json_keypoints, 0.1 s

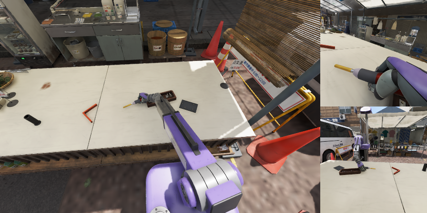R 718 290 796, -1 53 -85, 89 39 23, 2, tips 16 39 119, 20 56 121, 4 56 121, -12 54 120, -27 56 107. Base. Head -5 54. Camera 30 165 1653, 58 -5 -81, -9 -100 0
{"arm": {"points": [719.4, 226.7, 898.0, 708.1, 285.5, 793.4, 727.9, 294.1, 798.5], "thumb": [16.0, 39.0, 119.2], "index": [20.5, 56.1, 121.4], "middle": [3.9, 56.3, 121.3], "ring": [-12.2, 54.1, 119.8], "little": [-27.4, 56.2, 107.4]}, "base": [0.0, 0.0, 0.000], "head": [-0.088, 0.942]}

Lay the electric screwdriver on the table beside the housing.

{"arm": {"points": [714.3, 233.5, 895.2, 706.0, 289.5, 788.9, 724.2, 297.0, 793.3], "thumb": [16.2, 46.0, 117.1], "index": [20.4, 50.3, 119.6], "middle": [3.9, 56.4, 121.3], "little": [-27.2, 56.2, 107.6]}, "base": [0.0, -0.1, 0.000]}
